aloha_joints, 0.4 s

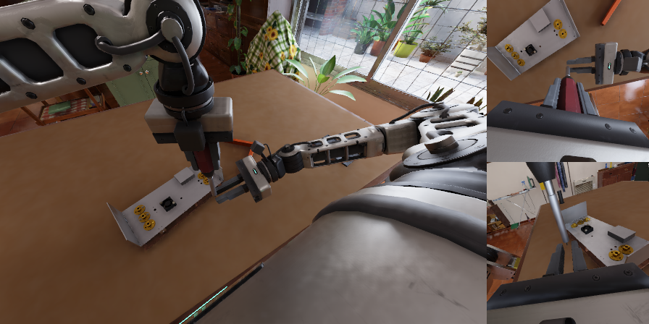R joints 29 73 -70 123 -21 26 -114, 308 -102 93, 16 96 -23, 99 -17 0, 15. L joints 98 -2 -81 98 -81 98 70, 310 -91 227, 0 0 -100, -51 -86 0, 28. Torso joints 357. Base. Head -33 50. Camera 105 -42 465, 54 -35 -77, -55 -84 0
[1.709, -0.030, -1.413, 1.706, -1.416, 1.704, 1.224, 0.26, 0.508, 1.282, -1.218, 2.144, -0.367, 0.462, -1.984, 0.14, 0.357, 0.000, 0.000, 0.000, -0.578, 0.872]

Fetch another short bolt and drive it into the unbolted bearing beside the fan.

[1.712, -0.024, -1.408, 1.712, -1.411, 1.708, 1.224, 0.00, 0.495, 1.294, -1.208, 2.145, -0.353, 0.473, -2.000, 0.15, 0.357, 0.000, 0.000, 0.000, -0.575, 0.870]
